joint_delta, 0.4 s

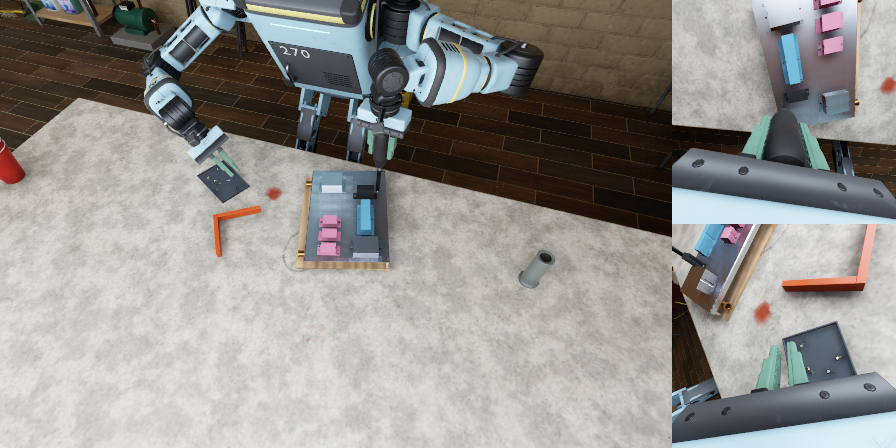R joints 67 46 -49 113 81 -65 -6, 467 -119 58, 9 66 -75, 83 -46 -30, 11. L joints 119 67 -78 125 -83 100 -128, 411 304 208, 1 0 -100, -12 -99 0, 37. Torso joints 382. Base. Camera 1093 458 857, -55 -23 -81, -34 94 -3

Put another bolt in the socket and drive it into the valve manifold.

R564509449501471419171500 L486500495504486487502490 B500500500
